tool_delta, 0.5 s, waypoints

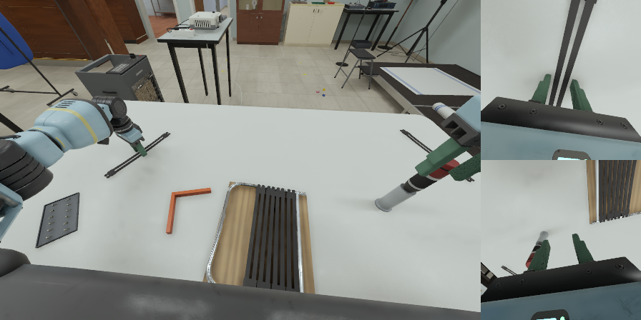R 350 222 165, -1 100 0, -98 -1 18, 44. L -427 496 470, 0 100 0, -84 0 54, 38. Base. Head 5 50. Camera 508, 0 76 65, 100 0 0

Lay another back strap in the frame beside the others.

R500500500 L500500488500500500483 B500500500
